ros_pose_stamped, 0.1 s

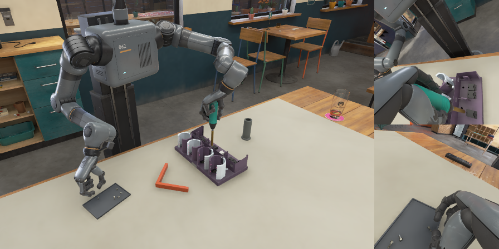R 326 -406 33, 30 10 -95, 2 -99 -10, 6, tips 17 31 108, 25 62 109, 6 43 75, -13 40 66. L 489 100 194, 14 -2 -99, 86 50 11, 28, tips 17 -26 123, 26 -71 124, 6 -69 124, -14 -43 56. Base. Camera 1042 -695 731, -57 64 -51, 75 66 -1
right_pose: {position: {x: 0.3263, y: -0.4062, z: 0.0333}, orientation: {x: -0.987, y: -0.001, z: -0.153, w: 0.051}}
right_gripper: {position: 0.0058}
right_thumb: {thumb_x: 0.0173, thumb_y: 0.0306, thumb_z: 0.1077}
right_index: {index_x: 0.0253, index_y: 0.0624, index_z: 0.1091}
right_middle: {middle_x: 0.0056, middle_y: 0.0435, middle_z: 0.0750}
right_ring: {ring_x: -0.0131, ring_y: 0.0402, ring_z: 0.0665}
left_pose: {position: {x: 0.4888, y: 0.0995, z: 0.1935}, orientation: {x: 0.501, y: 0.863, z: 0.026, w: 0.064}}
left_gripper: {position: 0.0278}
left_thumb: {thumb_x: 0.0173, thumb_y: -0.0256, thumb_z: 0.1234}
left_index: {index_x: 0.0257, index_y: -0.0706, index_z: 0.1245}
left_middle: {middle_x: 0.0056, middle_y: -0.0693, middle_z: 0.1241}
left_ring: {ring_x: -0.0136, ring_y: -0.0428, ring_z: 0.0564}
base: {forward: 0.0000, left: 0.0000, turn_left: 0.000}

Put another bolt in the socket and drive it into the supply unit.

right_pose: {position: {x: 0.3222, y: -0.4132, z: 0.0239}, orientation: {x: -0.991, y: 0.023, z: -0.129, w: 0.031}}
right_gripper: {position: 0.0057}
right_thumb: {thumb_x: 0.0173, thumb_y: 0.0305, thumb_z: 0.1077}
right_index: {index_x: 0.0251, index_y: 0.0624, index_z: 0.1091}
right_middle: {middle_x: 0.0056, middle_y: 0.0435, middle_z: 0.0748}
right_ring: {ring_x: -0.0133, ring_y: 0.0403, ring_z: 0.0660}
left_pose: {position: {x: 0.4884, y: 0.0997, z: 0.1952}, orientation: {x: 0.501, y: 0.863, z: 0.026, w: 0.064}}
left_gripper: {position: 0.0124}
left_thumb: {thumb_x: 0.0203, thumb_y: -0.0515, thumb_z: 0.1144}
left_index: {index_x: 0.0266, index_y: -0.0573, index_z: 0.1213}
left_middle: {middle_x: 0.0046, middle_y: -0.0580, middle_z: 0.1199}
left_ring: {ring_x: -0.0134, ring_y: -0.0421, ring_z: 0.0569}
